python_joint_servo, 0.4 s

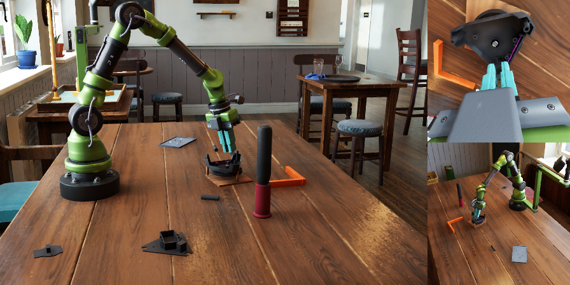R joints -16 21 -3 112 -13 39 141, 425 89 93, 23 0 -97, -69 71 -16, 11. Camera 201 -1313 489, 12 96 -26, 99 -12 0
arm.servo_j([-0.276, 0.370, -0.051, 1.949, -0.235, 0.687, 2.457])
arm.gripper.move(0.011)

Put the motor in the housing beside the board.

arm.servo_j([-0.268, 0.415, -0.054, 1.956, -0.214, 0.616, 2.464])
arm.gripper.move(0.007)
